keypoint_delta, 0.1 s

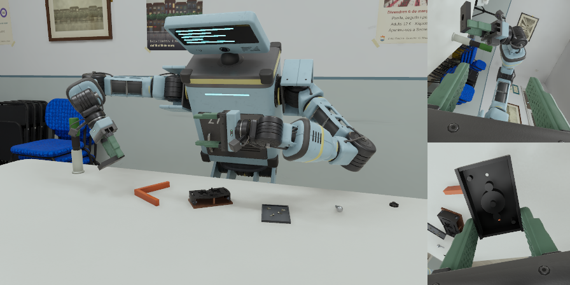R -323 275 1117, 49 85 -17, -51 45 74, 50. L -43 169 1004, -94 3 33, -6 -100 -7, 70. Base. Camera 397, 0 20 98, 100 0 0

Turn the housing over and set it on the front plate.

R523495495540448503562461461 L463503514502494502494495491 B500500500
